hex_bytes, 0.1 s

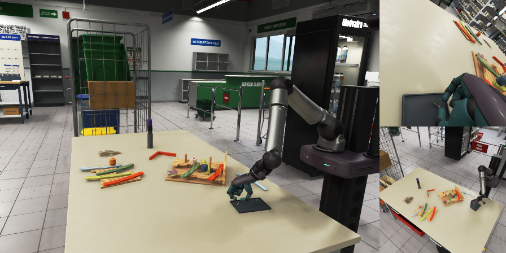R 228 559 1043, -3 100 1, -94 -3 34, 4, tips 17 33 107, 18 61 108, 7 44 74, -10 40 66, -22 39 59. Base. Camera 573, 1 22 98, 100 -3 0

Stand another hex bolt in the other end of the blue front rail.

80D80982980C7F17C1F46800800800800800800800800800800800800800800800800800800
